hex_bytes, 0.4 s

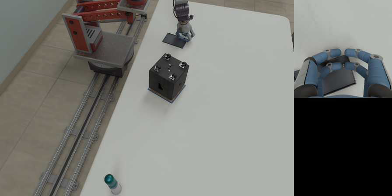R 262 994 1119, 24 97 8, 74 -13 -66, 7, tips 19 -11 131, 18 12 131, -18 11 130, -18 -11 130. Base. Camera 1001, 0 84 54, 100 0 0

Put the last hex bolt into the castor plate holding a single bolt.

800800800800800800FFF8058398008007BF8018007BF801800839806800800800
